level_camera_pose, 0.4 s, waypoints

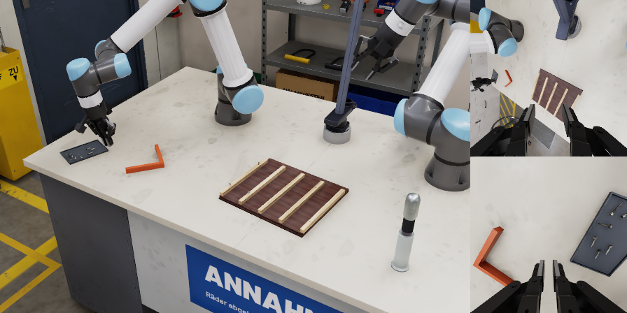R -466 947 1619, 18 98 4, -83 12 55, 13. L 367 640 1484, -48 87 15, 83 50 -26, 42. Camera 1026, -1 54 84, 100 2 0
R384737655518598504417512555013 L592660621452587515583550474042

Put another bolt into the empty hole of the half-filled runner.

R368741663518597517428501570012
